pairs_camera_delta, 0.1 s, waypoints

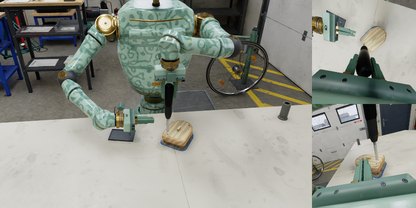R -21 70 1120, 99 0 14, 11 53 -84, 2. L 51 -37 1007, 0 85 53, 99 -6 9, 35. Camera 756, 0 -85 -53

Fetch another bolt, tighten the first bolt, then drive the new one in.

R: position x=+0 y=+0 z=+1 rotation rx=+0.7 ry=+0.2 rz=+0.6 grip=+1 | L: position x=+0 y=+2 z=+3 rotation rx=-0.2 ry=-0.3 rz=+0.6 grip=-10
